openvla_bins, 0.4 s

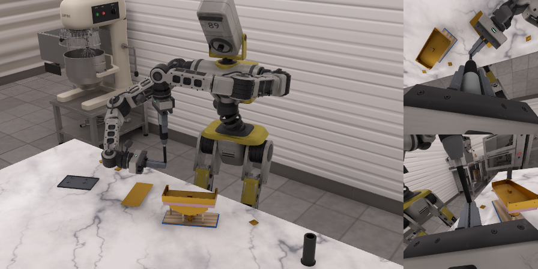R -149 117 1904, 99 12 -6, -11 41 -91, 2. L -143 -25 1839, 2 91 41, -36 -38 85, 30. Base. Camera 1031, -2 -91 -41

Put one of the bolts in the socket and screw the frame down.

128 128 128 128 128 128 8 128 123 126 128 128 128 1 128 128 128
